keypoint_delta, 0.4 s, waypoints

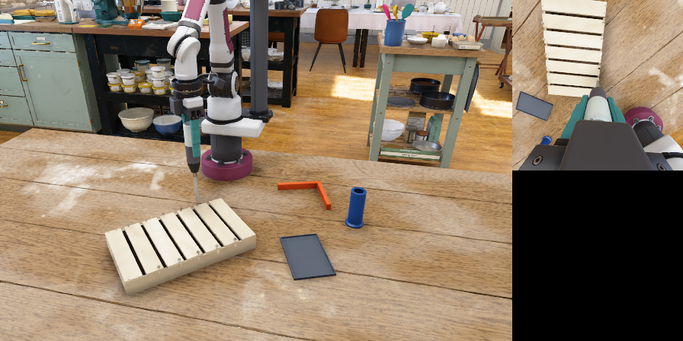R -156 408 880, 0 100 0, -51 0 86, 35. Camera 1376, 0 47 88, 100 0 0

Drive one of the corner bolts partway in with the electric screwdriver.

R500507500482501530516500471
